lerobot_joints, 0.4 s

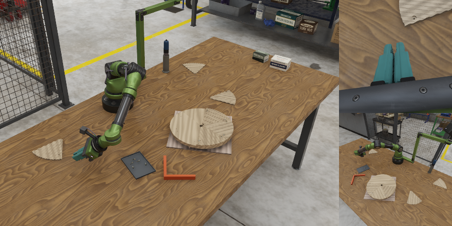R joints 19 63 -42 75 -36 77 -102, 235 -444 58, -68 -38 -62, -59 79 16, 6. Camera 1272 -1065 1079, -53 63 -57, 76 65 2
{"j1.pos": 18.9, "j2.pos": 63.1, "j3.pos": -42.3, "j4.pos": 75.1, "j5.pos": -36.2, "j6.pos": 77.2, "j7.pos": -101.9, "grip.pos": 7}

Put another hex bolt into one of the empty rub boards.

{"j1.pos": 23.2, "j2.pos": 72.8, "j3.pos": -48.1, "j4.pos": 68.5, "j5.pos": -39.8, "j6.pos": 85.7, "j7.pos": -96.4, "grip.pos": 4}
